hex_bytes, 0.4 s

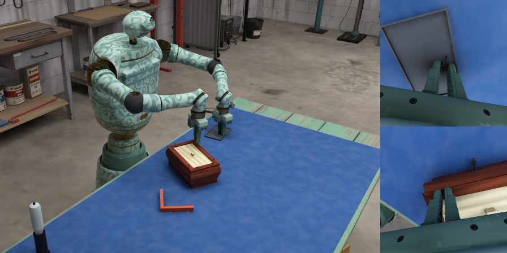R 54 970 1770, -1 100 0, 45 0 -89, 6. L 191 1072 2040, 0 100 0, 59 0 -81, 14. Base. Camera 1087, 1 45 89, 100 -2 0

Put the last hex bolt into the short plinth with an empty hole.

802807829800800800F208008007F3800800800E05800800800
